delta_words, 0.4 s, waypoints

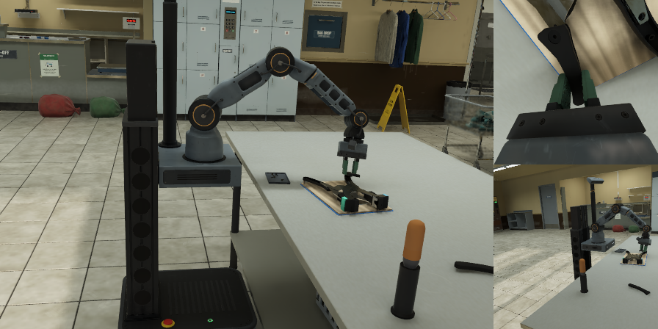R 391 510 1654, -7 97 -24, -100 -5 8, 22. Base. Camera 567, 1 29 96, 100 -5 0

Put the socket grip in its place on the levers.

R left 1 down 4 near 4 tipaway 1 close 22 B500500500
